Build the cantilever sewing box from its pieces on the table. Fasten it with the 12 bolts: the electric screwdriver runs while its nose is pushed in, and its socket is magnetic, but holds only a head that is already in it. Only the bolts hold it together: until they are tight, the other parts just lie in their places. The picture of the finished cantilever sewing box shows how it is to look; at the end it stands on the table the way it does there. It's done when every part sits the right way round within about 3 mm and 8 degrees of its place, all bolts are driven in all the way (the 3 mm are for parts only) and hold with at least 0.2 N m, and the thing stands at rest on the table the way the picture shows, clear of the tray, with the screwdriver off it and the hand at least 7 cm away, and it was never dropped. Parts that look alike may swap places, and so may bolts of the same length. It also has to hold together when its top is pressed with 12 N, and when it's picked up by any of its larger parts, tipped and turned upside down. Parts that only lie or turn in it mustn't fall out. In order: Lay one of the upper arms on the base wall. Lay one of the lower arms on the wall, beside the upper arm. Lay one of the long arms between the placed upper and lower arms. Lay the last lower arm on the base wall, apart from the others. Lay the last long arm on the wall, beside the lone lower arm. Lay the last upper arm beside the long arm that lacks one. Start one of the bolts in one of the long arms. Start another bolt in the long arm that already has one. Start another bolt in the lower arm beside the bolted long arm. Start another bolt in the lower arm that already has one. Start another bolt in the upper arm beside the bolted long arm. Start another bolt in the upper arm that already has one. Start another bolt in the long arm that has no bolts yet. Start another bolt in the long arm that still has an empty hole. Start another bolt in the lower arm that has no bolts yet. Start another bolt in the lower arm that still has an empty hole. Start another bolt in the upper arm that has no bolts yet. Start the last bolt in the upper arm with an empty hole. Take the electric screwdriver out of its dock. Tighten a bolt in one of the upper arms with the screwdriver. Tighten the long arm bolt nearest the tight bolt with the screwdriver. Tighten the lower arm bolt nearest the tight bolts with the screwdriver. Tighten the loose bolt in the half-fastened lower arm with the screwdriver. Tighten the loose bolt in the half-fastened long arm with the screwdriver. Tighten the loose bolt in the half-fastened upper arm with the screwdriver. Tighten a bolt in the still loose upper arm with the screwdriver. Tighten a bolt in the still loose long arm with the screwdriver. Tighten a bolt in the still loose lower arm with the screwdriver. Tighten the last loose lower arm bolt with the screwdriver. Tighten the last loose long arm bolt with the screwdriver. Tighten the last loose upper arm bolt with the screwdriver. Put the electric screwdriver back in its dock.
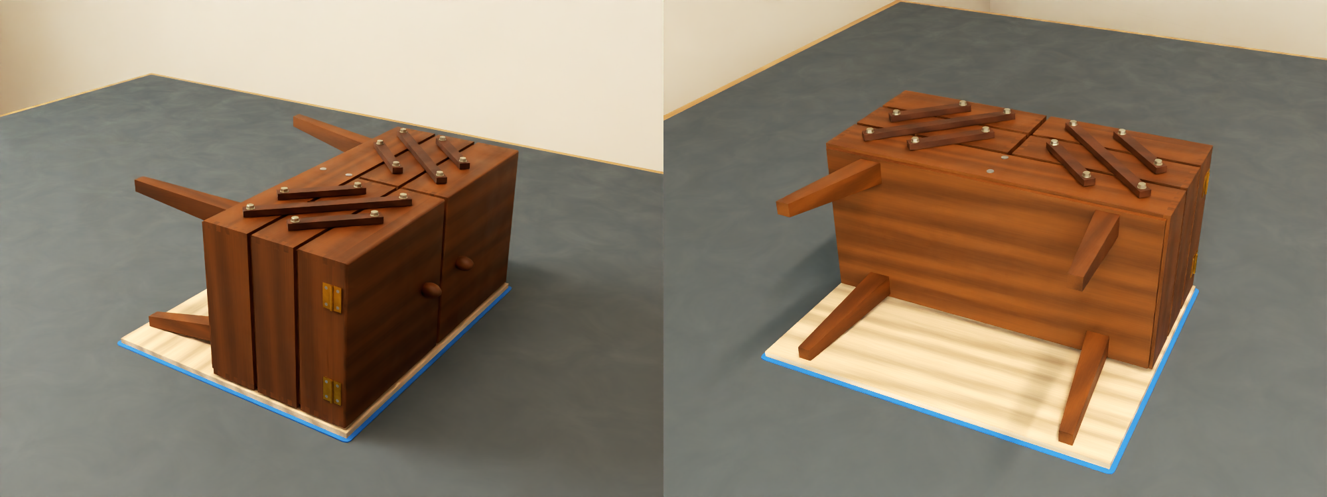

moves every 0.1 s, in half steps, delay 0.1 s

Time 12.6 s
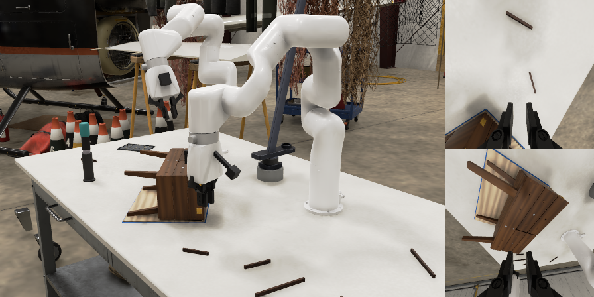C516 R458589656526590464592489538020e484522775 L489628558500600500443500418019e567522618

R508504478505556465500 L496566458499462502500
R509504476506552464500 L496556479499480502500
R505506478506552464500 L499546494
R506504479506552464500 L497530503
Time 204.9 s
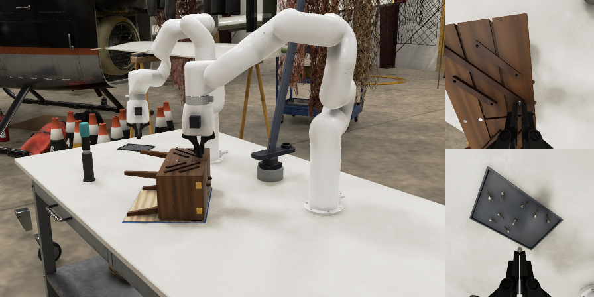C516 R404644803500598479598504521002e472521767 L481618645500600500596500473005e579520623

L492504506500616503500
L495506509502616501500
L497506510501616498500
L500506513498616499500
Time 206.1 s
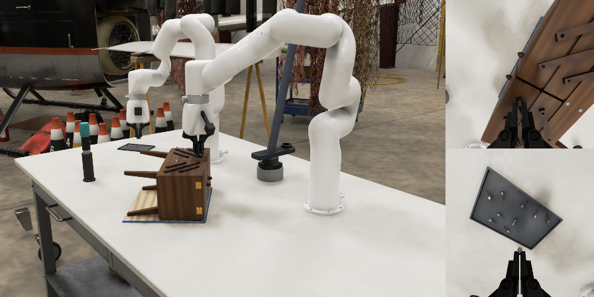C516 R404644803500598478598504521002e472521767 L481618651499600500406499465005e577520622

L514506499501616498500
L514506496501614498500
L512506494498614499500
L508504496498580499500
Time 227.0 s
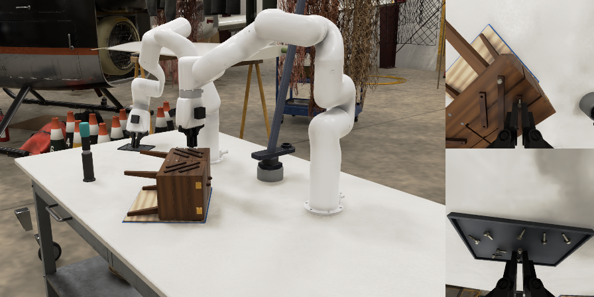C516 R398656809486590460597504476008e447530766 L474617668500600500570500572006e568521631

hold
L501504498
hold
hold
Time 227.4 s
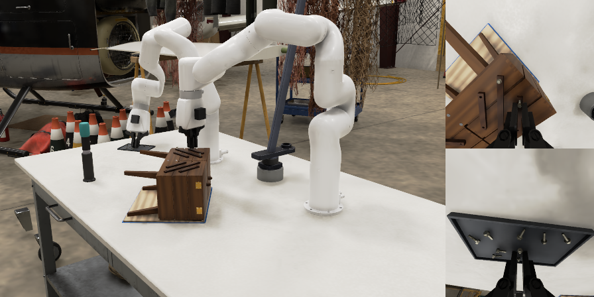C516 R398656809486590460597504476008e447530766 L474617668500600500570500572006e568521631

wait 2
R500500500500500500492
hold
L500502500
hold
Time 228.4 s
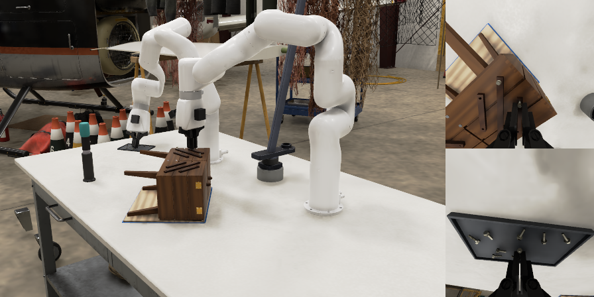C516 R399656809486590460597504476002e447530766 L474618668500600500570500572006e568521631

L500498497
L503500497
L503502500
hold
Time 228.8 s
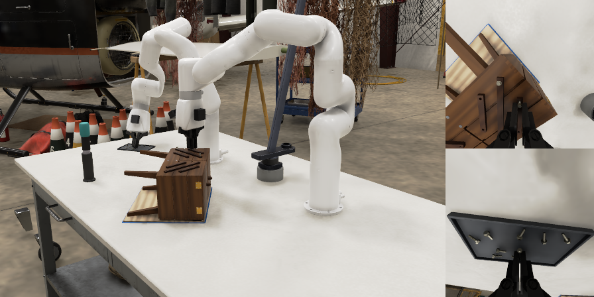C516 R398656809486590460597504476002e447530766 L474618668500600500570500572006e568521631

L497500503
R500494500 L497500500
R500484500 L500500497
R500470500 L503500497
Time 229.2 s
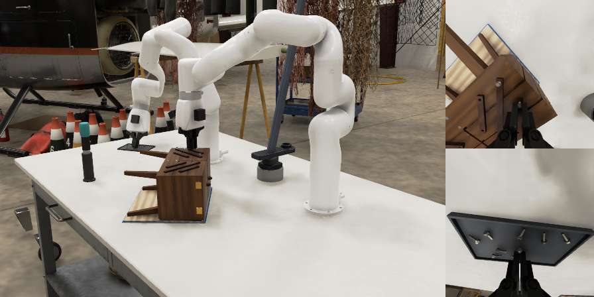C516 R399656809486590460597504476002e448530766 L474618668500600500570500572006e568521631

R501456498 L503500503
R500454500
R500460500 L497500503
R498472499 L497502497
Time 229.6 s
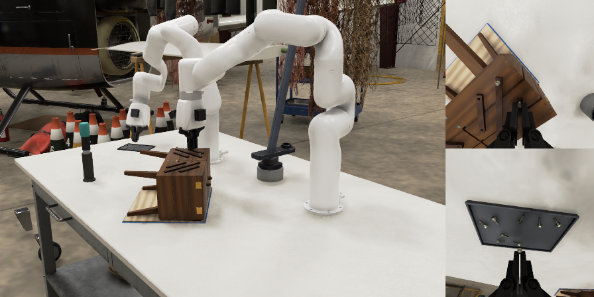C516 R399648809485591460597505476002e455526765 L474618668500600500570500572006e568521631

R499482502 L501502496
L504502498
R500498500 L502502501
L499504502
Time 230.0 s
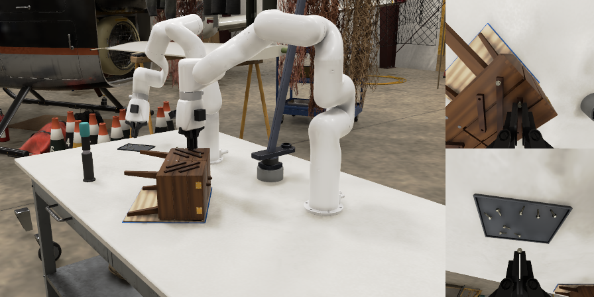C516 R398644808486590460597504476002e459525766 L474618668500600500570500572006e568521631

hold
hold
hold
hold
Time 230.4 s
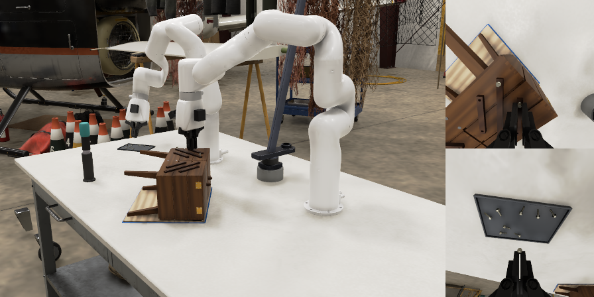C516 R399644808486590460597504476002e459525766 L474618668499600500570500572006e568521631

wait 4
L501502498
L503502497
hold
L504502498
L503502500
L502502501
L499502502
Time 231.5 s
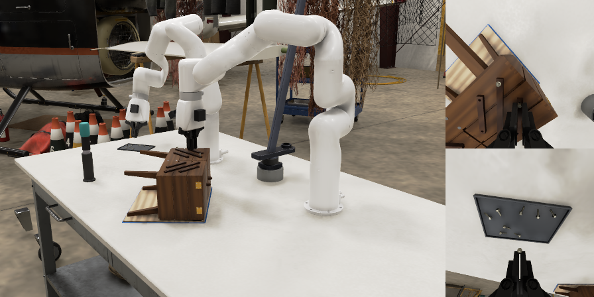C516 R399644808486590460597504476002e459525766 L474618668499600500570500572006e568521631

L500502500
L501502498
L503502497
L505502497
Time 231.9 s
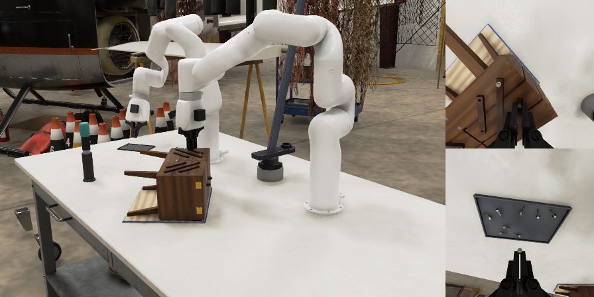C516 R399644808486590460597504476002e459525766 L474618668500600500570500572006e568521631

L504502498
L502502501
hold
L500502500
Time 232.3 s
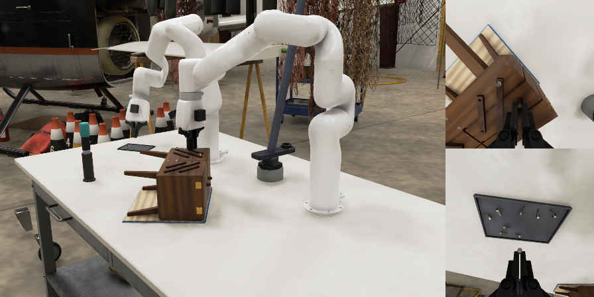C516 R399644809486590460597504476002e459525766 L474618668499600500570500572006e568521631

hold
L501504498
L503504500
hold
hold
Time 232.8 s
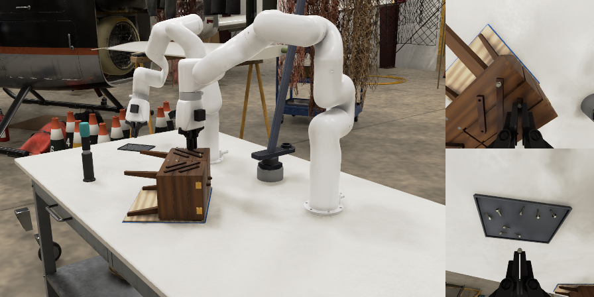C516 R399644808486590460597504476002e459525766 L474618668499600500570500572006e568521631

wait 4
L501504498498508499500
L500504497498530499500
L495504496500556500500
L493506496500582500500
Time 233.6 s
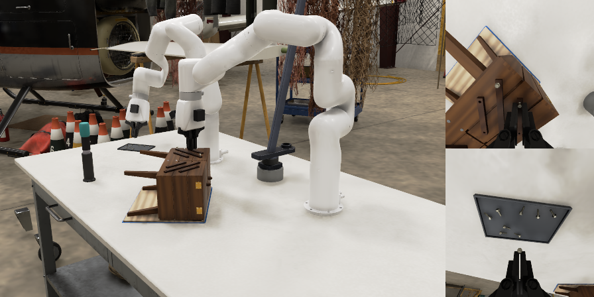C516 R399644808486590460597504476002e459525766 L474618668499600500576501565006e568521631

L490506497498604499500
L488506498497612500500
L489506501499614502500
L489504504500614500500
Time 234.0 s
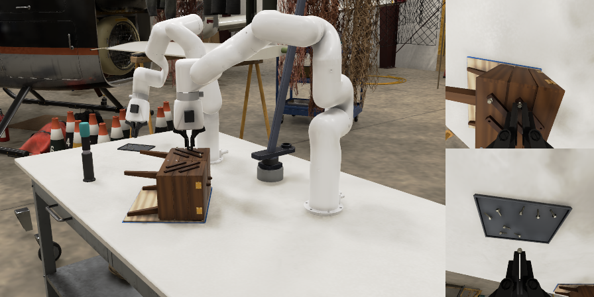C516 R399644808486590460597504476002e459525766 L472618667500600500600500502006e566522632

L489504507500616500500
L491506508502616501500
L492506509502616501500
L494506511502618501500
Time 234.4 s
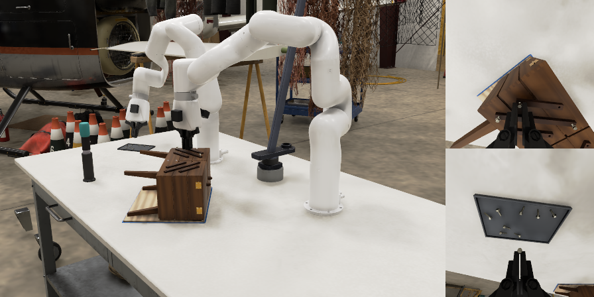C516 R399644808486590460597504476002e459525766 L470618668500600500569500427006e564522633

L497506510502614501500
L498506512500616500500
L501506511500614500500
L504506511502618501500
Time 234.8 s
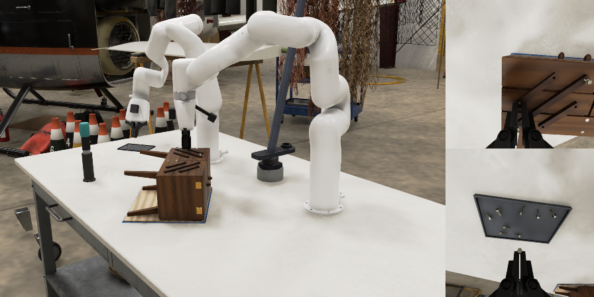C516 R399644809486590460597504476002e459525766 L469618671500600500492500400006e563523634

L507506511502616501500
L509504508500614500500
L511504506500618500500
L510504503501614498500
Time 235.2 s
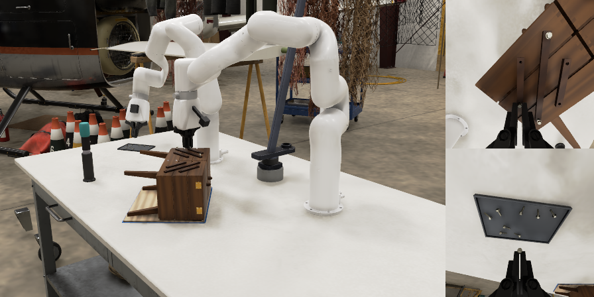C516 R399644808486590460597504476002e459525766 L470619673499600500420499440006e564522634

L512504502501616498500
L511506499500618497500
L511506496498616499500
L511506493498614499500
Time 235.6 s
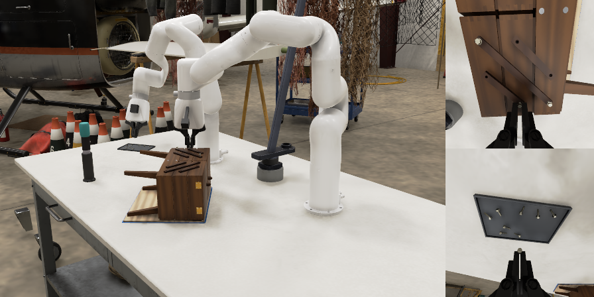C516 R399644809486590460597504476002e459525766 L472619673499600500402499519006e565522633

L508504494501602498500
L505502497500568497500
L501500498498534499500
L500498500
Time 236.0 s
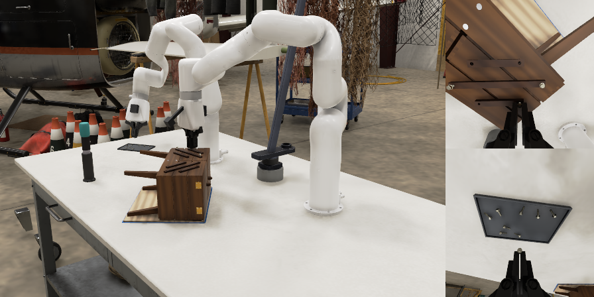C516 R399644809486590460597504476002e459525766 L474619672500600501437499577006e566522632

L499496502500504500500
hold
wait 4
L500498500
L500502500
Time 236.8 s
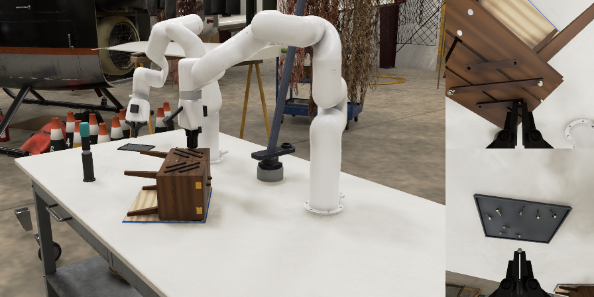C516 R399644808486590460597504476002e459525766 L474619672500600500441500581006e566522632

L501504498502516501500
L503504497500540500500
L502504494500554500500
L502504494500556500500
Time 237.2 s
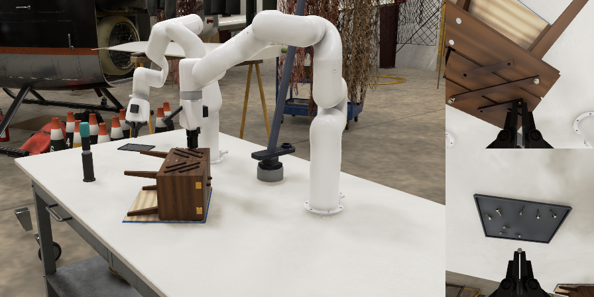C516 R399644808486590460597504476002e459525766 L474619671500600500457500590006e567522632

L502502494500558500500
L501502496500558500514
L501500496500540500506
L501500498500518500500
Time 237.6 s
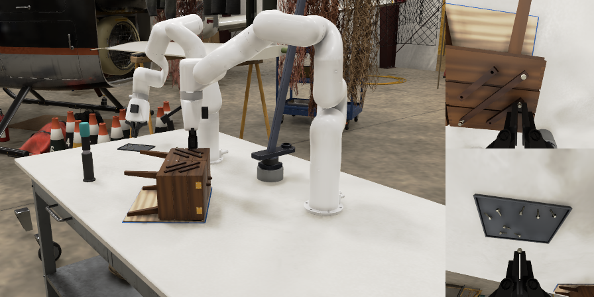C516 R399644808486590460597504476002e459525766 L475619670500600500497500600006e568521631

hold
hold
hold
hold
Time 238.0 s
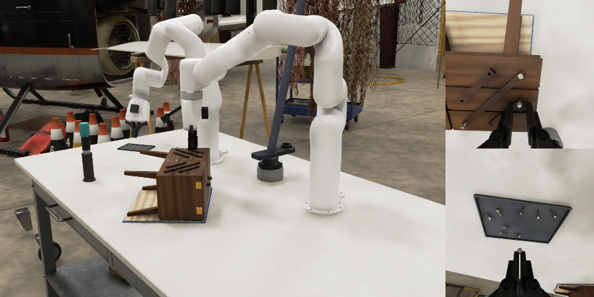C516 R399644808486590460597504476002e459525766 L475619670499600500501500600018e568521631

hold
hold
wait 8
R501498498500502500500 L500498500
R499488492498508493500 L500486500500496500500
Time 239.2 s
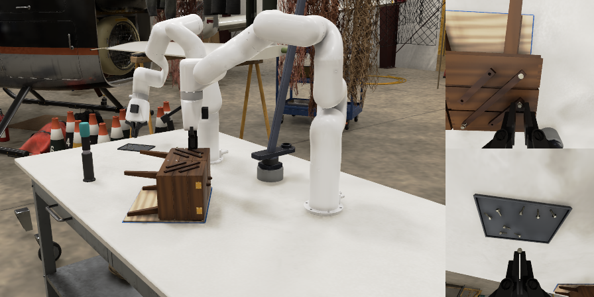C516 R399644808486590460597504476002e459525766 L475619670500600500501500600012e568521631

R498476483496516486500 L500474500500486500500
R495460468495526475500 L497468503500458500500
R497448453492536465500 L496472505498430499500
R493438445492542460500 L493476505500412500500
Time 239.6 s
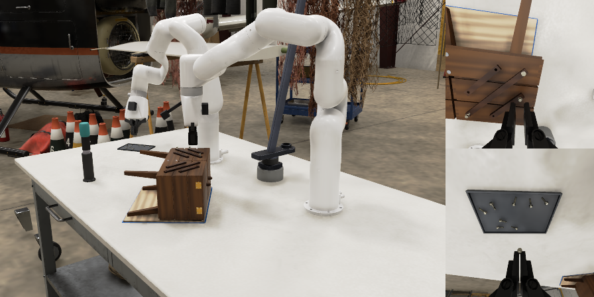C516 R398639805490590459593494465002e463523766 L475614670500600500487500599012e569521631

R496436442491548457500 L492482506500402500500
R497436438493548455500 L492484506501400498500
R500438430491546454500 L492484509500400500500
R502442424490546453500 L492484506500398500500
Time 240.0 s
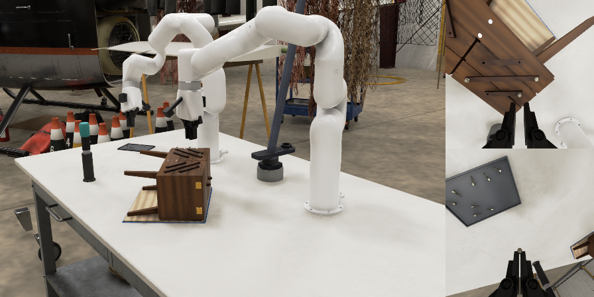C516 R398627793503589455571466438002e473521767 L473610672500600500428500569012e568521631

R508452421488544451500 L494484511500402500500
R511456416488542451500 L492482506500402500500
R519460417491544451500 L494482508500398500500
R527464419492544450500 L494484508500398500500
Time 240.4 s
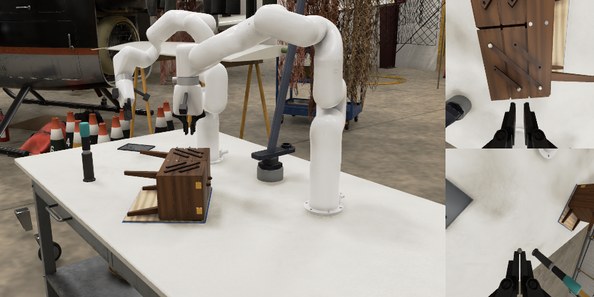C516 R399616777516582446532444424002e475521767 L472606674500600500400500503012e567521632

R534470420493540448500 L492484509500400500500
R540472416495538447500 L491484508500400500500
R544474417496538445500 L490482510500400500500
R552476421500538446500 L492482509500400500500
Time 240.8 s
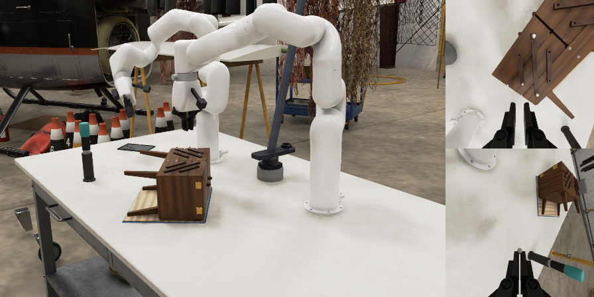C516 R406609760527572436486437423002e480521768 L470603675499600500424500435012e566522632

R559478422504536444500 L492484509500398500500
R561480426507534447500 L491484511500400500500
R563480425513534446500 L490484510500398500500
R564480428519534448500 L488484511500400500500
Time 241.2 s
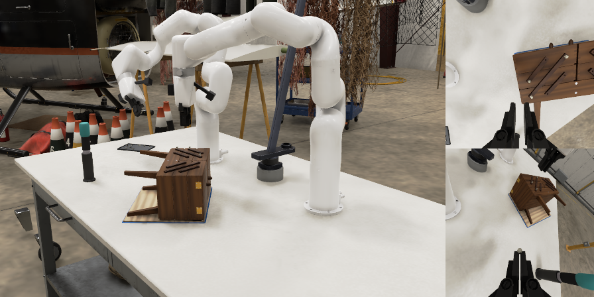C516 R417604743536561430444454431002e489521771 L468599677500600500488500401012e564522633

R565478427522532451500 L487480513500400500500
R568482423523530456500 L487482516500400500500
R562486424518524465500 L486480517500400500500
R554494428511516478500 L485480519500400500500
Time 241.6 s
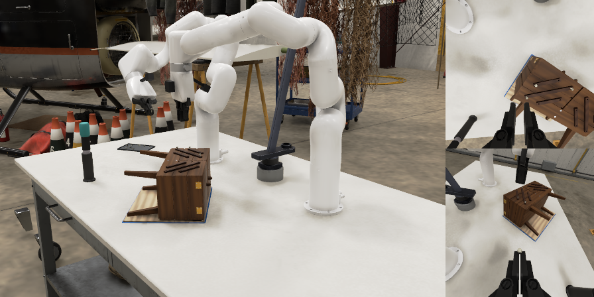C516 R431600728541558430419488443002e504524774 L466596680500600500557500418012e562523634

R544498433504508488500 L479480522500400500500
R535500444 L474480528500398500500e475512524
R526500459 L468480536500400500500
R514500473 L457476553500406500500
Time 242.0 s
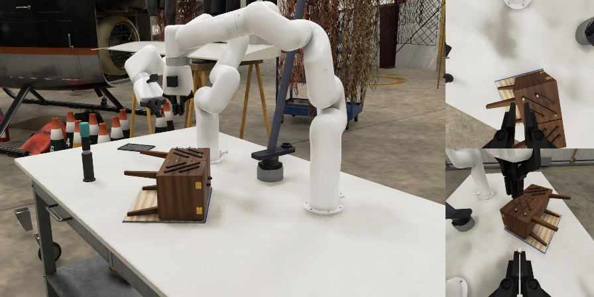C516 R441599714542558430414501448002e513528776 L461591684500600500598500478012e557525637

R508500484 L445476564500412500500
L447484568500428500500
L454492563500448500500
L467500550500474500500
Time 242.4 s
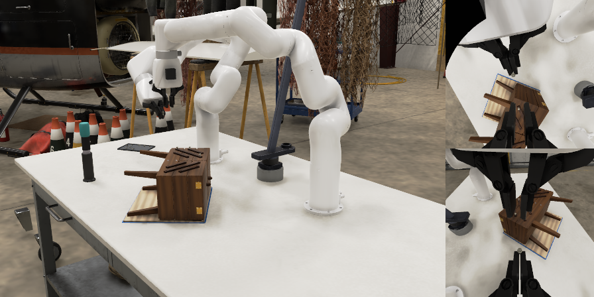C516 R443600709542557430414500449002e515529777 L451587697500600500592500540012e545533647

L474506538500488500500
R500500500 L484506526
L491502514
L496500505
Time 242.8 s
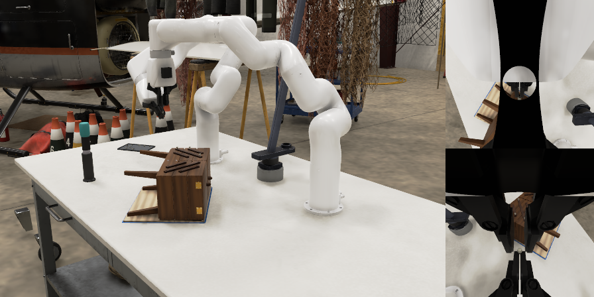C516 R443599710542557430414500449002e515529777 L446587705500600500586500551012e536541653

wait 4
L500500500
hold
hold
L500502500
L501508496
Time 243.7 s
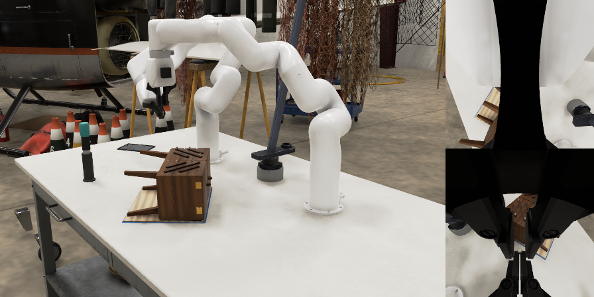C516 R443599709542557430414500449002e515529777 L445587706500600500586500551012e536542654

L505514491
L507518488
L509518486
L506520489
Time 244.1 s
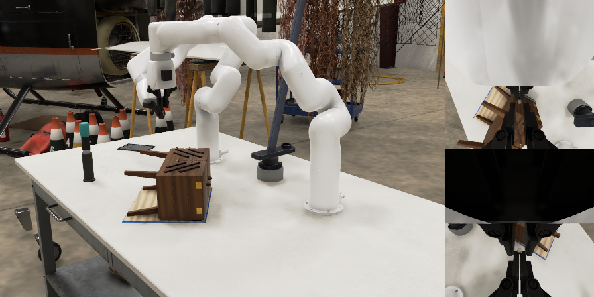C516 R443599709542557430414500449002e515529777 L446590705500600500586500551012e538540652

L504516493
L503512497
L501508498
hold
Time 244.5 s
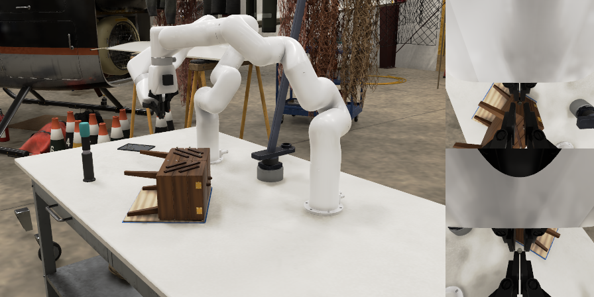C516 R443599709542557430414500449002e515529777 L447593703500600500586500551012e540538651

L500506500
hold
L500502500500500500488
hold
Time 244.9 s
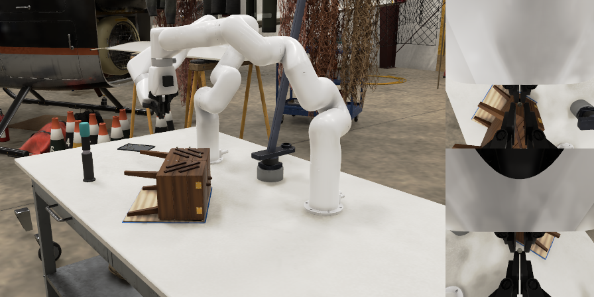C516 R443600709542557430414500449002e515529777 L447594703500600500586500551012e540537651

hold
hold
hold
hold
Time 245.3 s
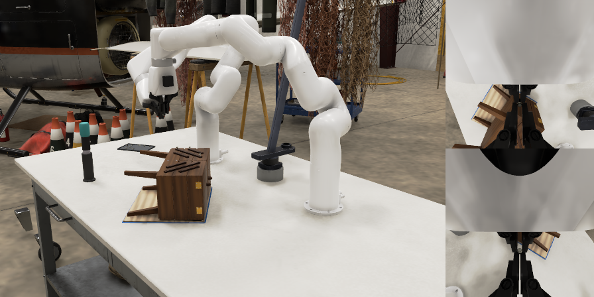C516 R443600709542557430414500449002e515529777 L447594703500600500586500551006e540537651

hold
hold
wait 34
R500498500500500500514
R500498500500500500503
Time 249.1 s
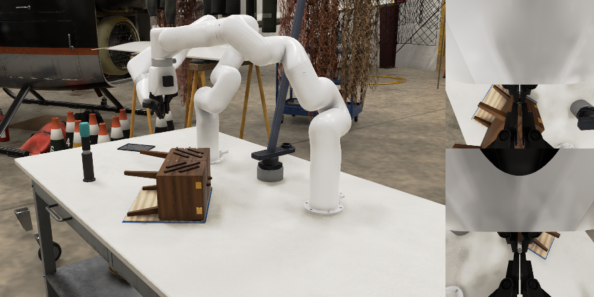C516 R443600710542557430414500449002e515529777 L447594703500600500586500551006e540537651

hold
R496500507
R489500520
R477502538502500501500
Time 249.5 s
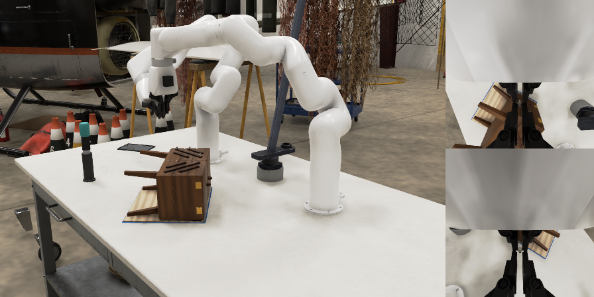C516 R443599711542557430414500449008e515529777 L447594703500600500586500551006e540537651

R466506557503500503500
R459514575508500506500 L505498491
R456524585513498513500 L512498479
R457534591519496518500 L526500459
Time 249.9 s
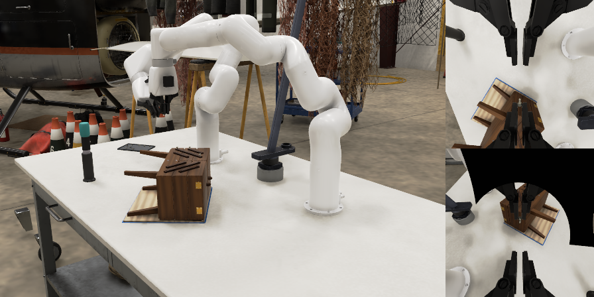C516 R436601723540561432414498449008e511526775 L448595702500600500586500551006e541537650

R454544594524494525500 L545508441
R455548593528494528500 L559510427
R456548588530494527500 L564510421
R457548591530496527500 L567512415500496500500
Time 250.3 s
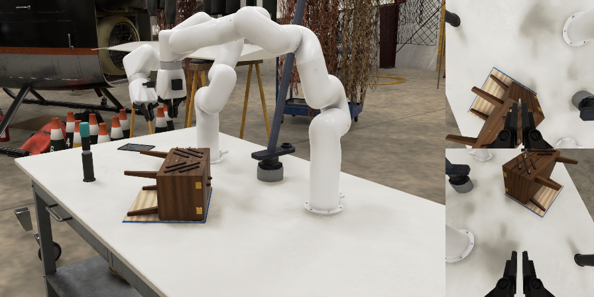C516 R426610743530577444417492445008e508525772 L458596689500600500586500551006e551528643

R458546592531494528500e503500497 L568516413498492499500
R458544592531494528500 L567522421498484499500
R458546592531494528500 L567530421498474499500
R458546592531494525500 L558536432501468498500
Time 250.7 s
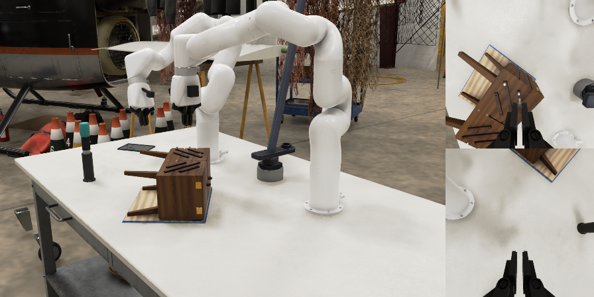C516 R418620762516591463421489440008e506524771 L472600672499600500581501559006e568521632

R458546592533492527500 L551540444500468500500
R457548594533492527500 L538542456500472500500
R457546591533494527500 L523542475498482499500
R460544591531494525500 L511534486498490499500
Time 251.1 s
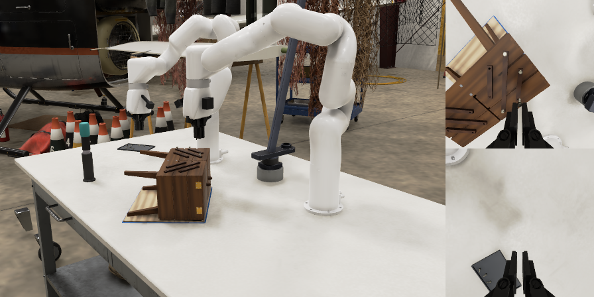C516 R409629782500599483426489434008e502523769 L481608661500600500567500574006e579520625

R458546592532494524500 L504526493
R461546582529494521500 L501514496
R467552569526494519500
R478550546517496514500 L500500500
